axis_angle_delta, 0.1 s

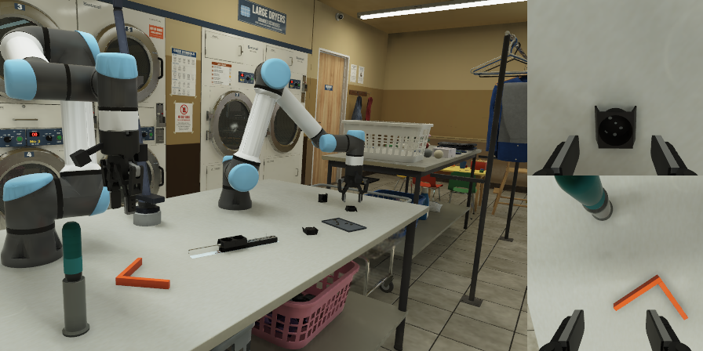R 477 -400 993, 0 2 -100, -100 8 0, 55. L 473 733 820, 1 1 -100, -77 -63 -1, 62. Camera 1199 -854 1196, -60 78 -17, 79 62 4

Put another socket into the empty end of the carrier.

right position: 0.6 -4.9 1.6; rotation: -0.46 0.31 0.83 1.8; gripper: 5.6
left position: 0.0 0.0 0.0; rotation: 0.62 0.77 0.14 0.1
